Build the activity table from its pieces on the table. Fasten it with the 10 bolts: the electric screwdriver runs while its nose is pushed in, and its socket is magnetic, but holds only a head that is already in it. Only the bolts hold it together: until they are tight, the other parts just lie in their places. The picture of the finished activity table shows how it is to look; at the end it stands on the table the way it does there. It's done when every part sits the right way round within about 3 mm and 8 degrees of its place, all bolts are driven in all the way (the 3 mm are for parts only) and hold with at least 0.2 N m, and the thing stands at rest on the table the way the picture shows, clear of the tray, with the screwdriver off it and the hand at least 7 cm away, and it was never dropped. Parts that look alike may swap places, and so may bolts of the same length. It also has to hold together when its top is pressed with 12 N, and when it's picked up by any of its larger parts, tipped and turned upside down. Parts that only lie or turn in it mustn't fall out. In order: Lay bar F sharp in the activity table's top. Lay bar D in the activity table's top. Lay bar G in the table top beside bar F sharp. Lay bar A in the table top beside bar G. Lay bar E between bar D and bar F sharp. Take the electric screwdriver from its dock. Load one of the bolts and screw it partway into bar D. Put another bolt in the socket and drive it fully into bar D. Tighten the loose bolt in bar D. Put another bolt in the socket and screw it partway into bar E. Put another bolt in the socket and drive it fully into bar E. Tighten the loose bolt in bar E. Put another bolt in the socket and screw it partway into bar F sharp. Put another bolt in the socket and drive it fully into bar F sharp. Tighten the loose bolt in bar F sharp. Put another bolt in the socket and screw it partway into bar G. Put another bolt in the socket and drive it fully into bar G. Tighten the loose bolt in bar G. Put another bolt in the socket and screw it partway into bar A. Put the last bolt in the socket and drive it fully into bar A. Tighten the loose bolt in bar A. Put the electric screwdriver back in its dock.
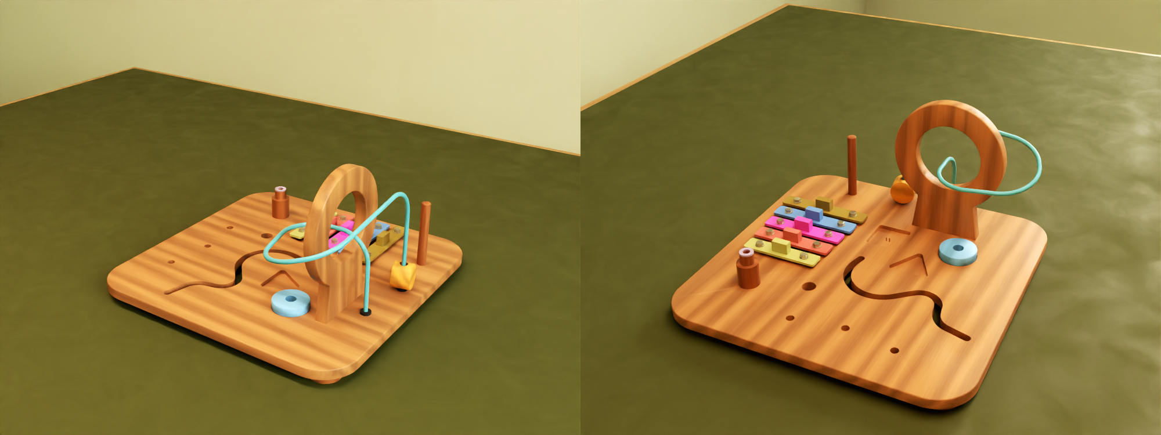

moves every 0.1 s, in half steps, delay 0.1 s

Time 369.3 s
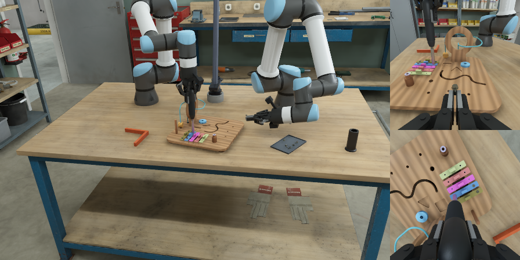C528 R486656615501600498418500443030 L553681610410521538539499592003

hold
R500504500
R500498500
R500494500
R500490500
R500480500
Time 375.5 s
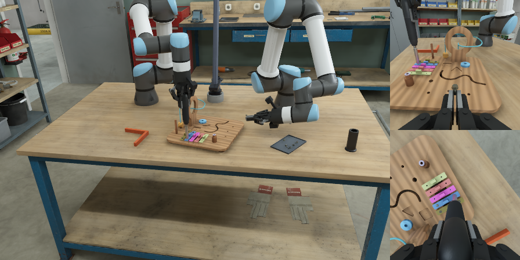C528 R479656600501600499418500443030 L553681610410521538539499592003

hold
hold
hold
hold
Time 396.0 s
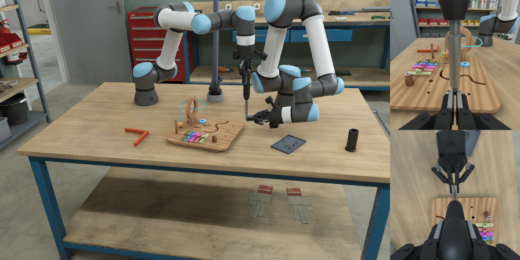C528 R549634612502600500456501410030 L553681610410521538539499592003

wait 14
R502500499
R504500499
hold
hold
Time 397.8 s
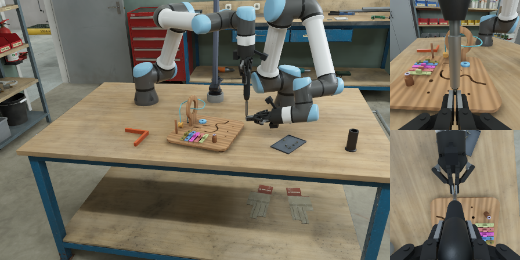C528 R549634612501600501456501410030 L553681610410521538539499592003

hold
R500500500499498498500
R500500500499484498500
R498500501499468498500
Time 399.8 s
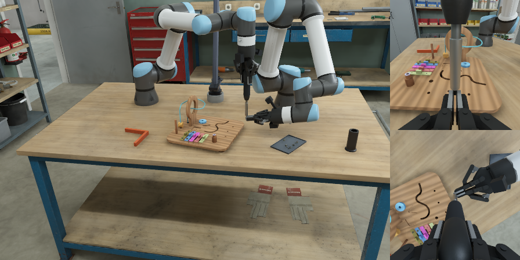C528 R549635611501600500566499425030 L553681610410521538539499592003

R500500500500506500500
R501500502500514500500
R500500500500512500500
hold
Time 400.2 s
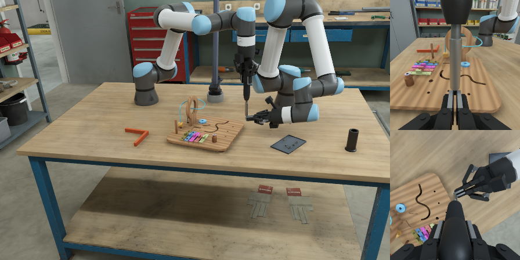C528 R549635611501600500561499421030 L553681610410521538539499592003

hold
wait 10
L500500500500500500514
L500500500500500500506
hold
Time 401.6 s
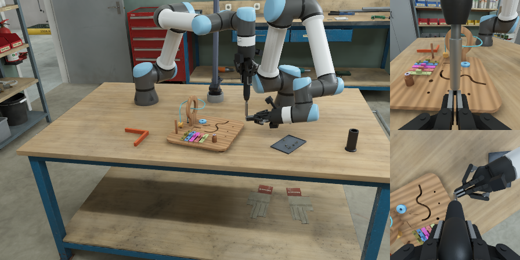C528 R549635611501600500561499421030 L553681610410521538539499592017

hold
hold
hold
hold
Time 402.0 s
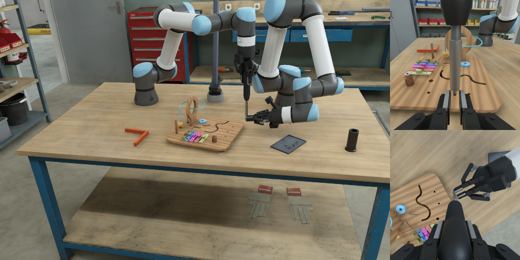C528 R549635611502600500561499421030 L553681610410521538539499592012

hold
hold
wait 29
R500494500 L504500499
R500484500 L513500495
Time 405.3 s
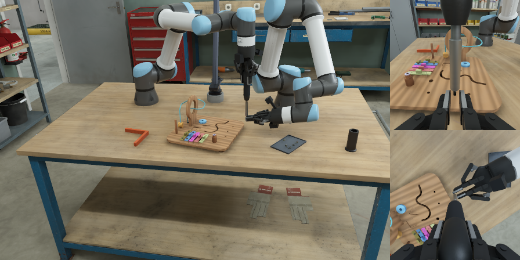C528 R549635611502600500561499421030 L553681610410521538539499592012

R497476499500502500500 L526502489501500497500
R491474499500506500500 L539504484505498490500
R477480496500514500500 L543506482511494477500
R461494493500528500500 L541510485518490462500
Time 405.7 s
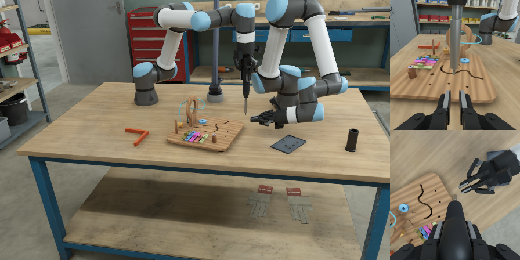C528 R548631611502600500558499419030 L560682608411525538538495593012

R443510489500542500500 L536514487522486449500
R427518486500552500500 L534512488523480445500
R418520485500558500500 L535512490520476444496
R412520485501564502500 L536512489519474442500
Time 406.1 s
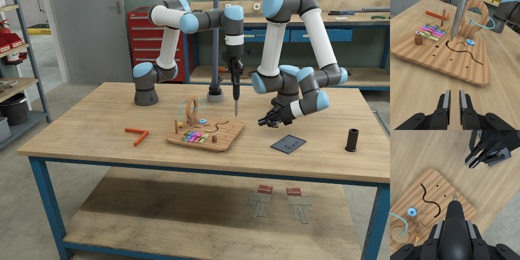C528 R534633608502600499528499404030 L568685605420550534519469593012

R410522486501564502500 L535514490518470444500
R409522484500564500500 L536512487514466446500
R413522483500564500500 L536514489513464447500
R410522481500564500500 L536512487510462445500
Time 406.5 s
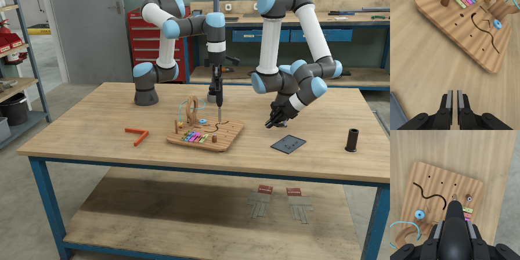C528 R512639604502600499474499404030 L577688602442577525478456587006

R413522483501562502500 L536512489506460447500
R418520485501560502500 L536510487503458450500
R429518485500552500500 L536510487499456451500
R440514488498544501500 L536512489498454452500
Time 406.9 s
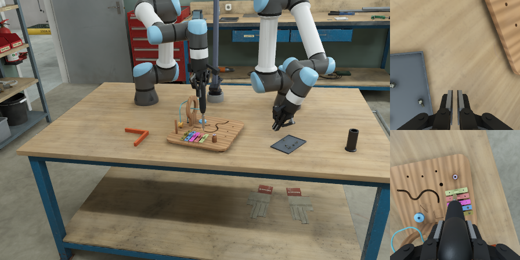C528 R496644601501600499438500422030 L584690600464592516443465575006

R454512489498534501500 L535512490494456455500
R468510493500524500500 L530512489493462462500
R475512494500518500500 L525512493491468469500
R482514498501512502500 L519516495492476477500
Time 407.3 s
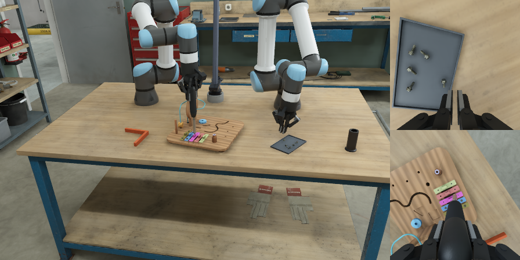C528 R487647599501600498421500439030 L591693597490599505416489553006

R489512498501508502500 L511516496495484485500
R495512498500506500500 L504516501497492491500
R497510499 L502512499
L502508499499498498500
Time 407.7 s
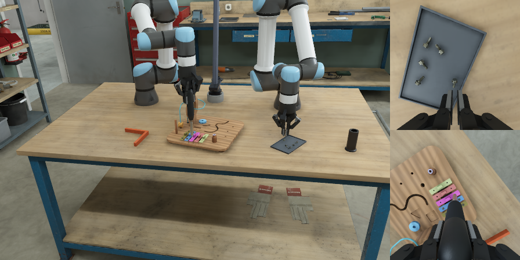C528 R485650599501600498417500444030 L594696597500600501411500545006

L500502500
hold
hold
hold
hold
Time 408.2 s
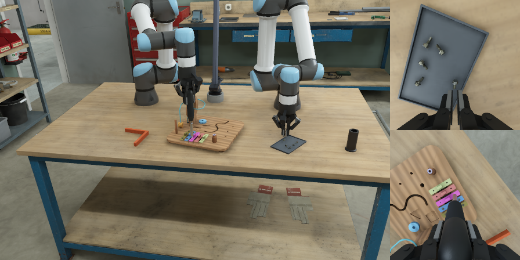C528 R485650599501600498418500443030 L594697597500600501410500544006

hold
hold
hold
hold
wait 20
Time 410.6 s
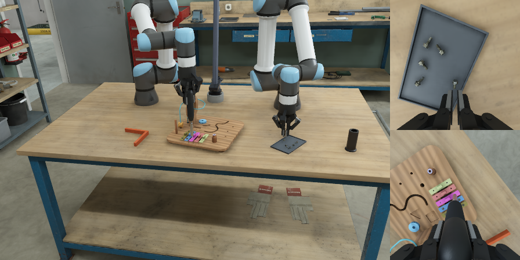C528 R485650599501600498418500443030 L594697597500600501410500544006

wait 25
R499500498 L500504500500498500500
R497504499 L501510502500496500500
R497506499 L501512502500496500500
R500506500 L500510500
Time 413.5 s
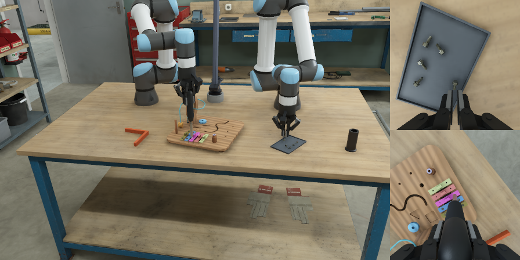C528 R484651599501600498418500443030 L594698597500600501409500543006

R500504500 L498508501
R500502500 L498508501
R500502500 L499506498500502500500
R500502500 L498502494500504500500
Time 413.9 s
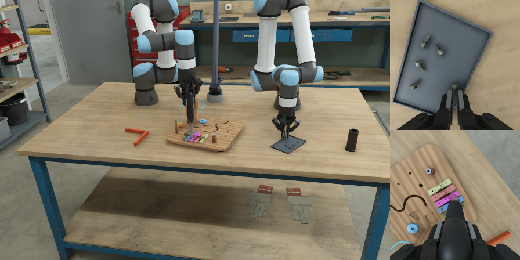C528 R484652598501600498418500443030 L593700597500600501409500542006

L497500492498510501500
L497500491500514500500
L497500491500516500500
L497500491500518500500
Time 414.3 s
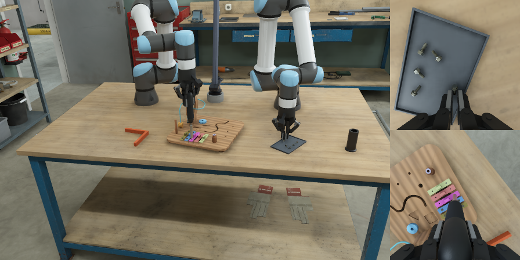C528 R484653598501600498418500443030 L593700595500600501413500549006

L497500491500520500500
L497500491500520500500
L497500491500520500500
L497500491500518500500
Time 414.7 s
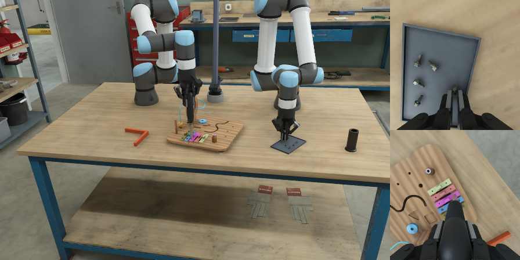C528 R484653598501600498418500443030 L592700593500600501421500562006

L497500492500516500500
L496500495500512500500
L499498498500508500500
L501496502
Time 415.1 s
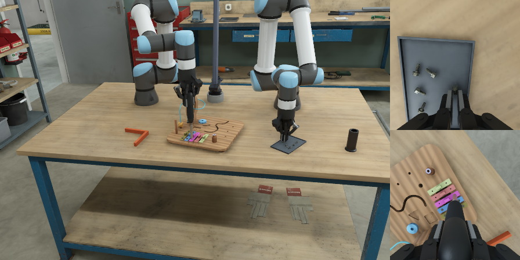C528 R484653598501600498418500443030 L591700592501600501428500570006

L501492502
L501488502
L500488500
L500488500
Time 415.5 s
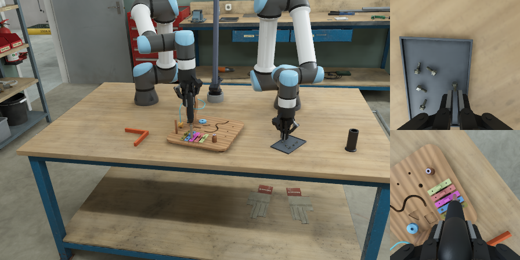C528 R484653598501600498418500443030 L592698592501600501429500571006

L500492500
hold
hold
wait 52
L500502500500502500500
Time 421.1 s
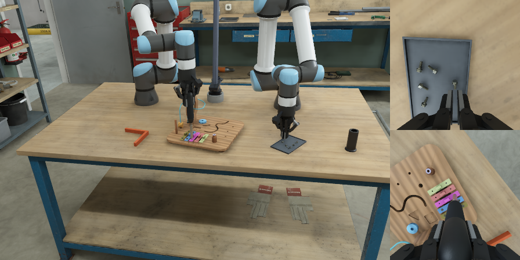C528 R484653598501600498418500443030 L592697592501600501429500570006

R503500501 L503506501500506500500
L503508501500510500500
L500510500498510501500
R500502500 L500512500498508501500
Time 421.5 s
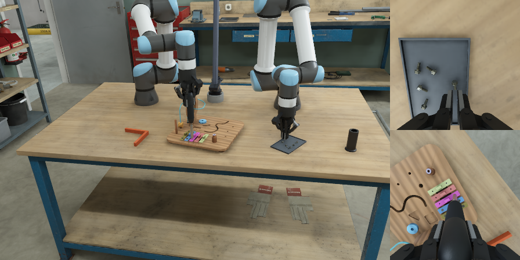C528 R485653599501600498418499443030 L592698592500600501433500575006

R500504500 L500512500
L499508498
R502500499 L499506498
R502502499
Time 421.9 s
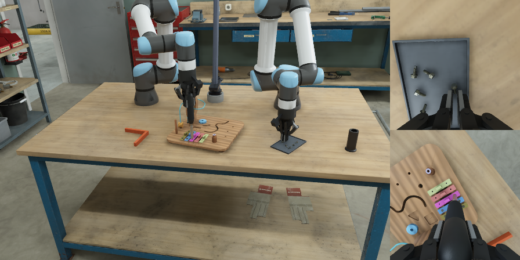C528 R485654599501600498418499443030 L592700592500600500435500576006

L500504500
hold
R500502500
L500500500
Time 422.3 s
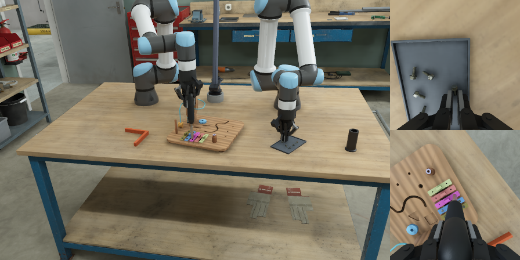C528 R485654599501600498418499443030 L592701592500600500435500576006

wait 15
L500500500500500500494
R501502502
hold
hold
R498500501
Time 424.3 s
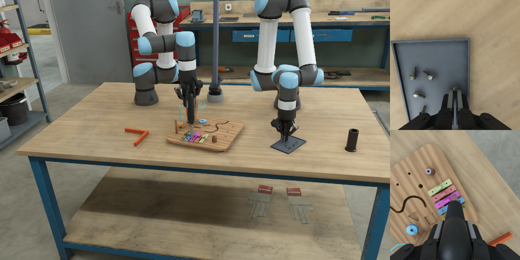C528 R485654599500600498418499443030 L592701592500600500435500576003

hold
hold
R501500502
hold
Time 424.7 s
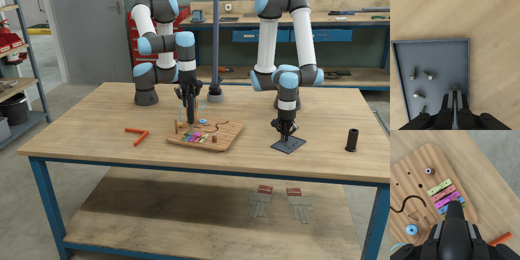C528 R485654599501600498418499443030 L592701592500600500435500576003

R502500499
R501500497
R501500497
hold
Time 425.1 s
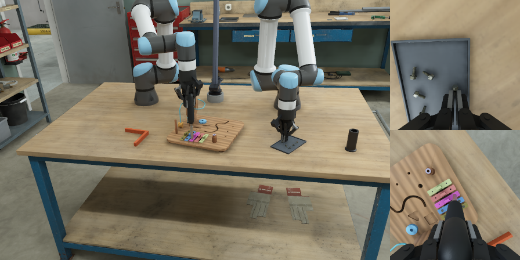C528 R485654599500600498418499443030 L592701592500600500435500576003

hold
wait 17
L500498500
R500504500 L500488500
R498506501 L498476501501502502500
